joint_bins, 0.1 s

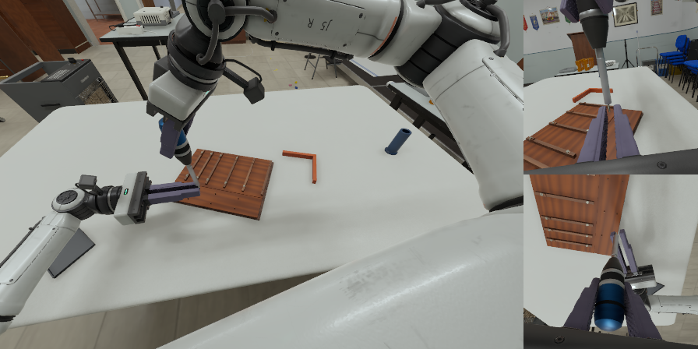R joints 103 26 -83 104 -88 69 -156, 469 50 255, 28 46 -84, -85 53 0, 37. L joints 32 36 -37 82 127 -72 95, 461 51 103, -8 -99 -13, -100 8 1, 11. Torso joints 287. Base. Head -20 50. Camera 143 -26 492, 60 -22 -77, -34 -94 0

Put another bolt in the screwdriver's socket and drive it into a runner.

128 128 128 128 128 128 128 55 128 128 128 128 128 128 128 34 128 128 128 128 128 128
